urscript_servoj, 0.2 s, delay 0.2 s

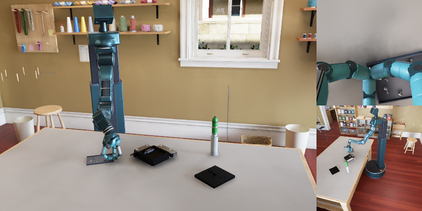R joints 12 30 76 32 -82 128, 585 -46 776, 0 0 -100, -73 -68 0, 1, tips 0 -7 136, 9 5 135, -7 4 136. Torso joints 612. Base. Camera 2071 -161 1548, -92 24 -30, 26 97 -3
servoj([0.2044, 0.5250, 1.3245, 0.5572, -1.4226, 2.2254])
rq_move(254)
set_thumb([0.000, -0.007, 0.136])
set_index([0.009, 0.005, 0.135])
set_middle([-0.007, 0.004, 0.136])
set_torso([0.612])
set_base([0.000, 0.000, 0.0000])

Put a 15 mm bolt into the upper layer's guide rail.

servoj([0.2098, 0.5254, 1.3602, 0.5568, -1.4551, 2.2399])
rq_move(255)
set_thumb([0.000, -0.005, 0.134])
set_index([0.005, 0.003, 0.133])
set_middle([-0.004, 0.002, 0.134])
set_base([0.000, 0.000, 0.0002])
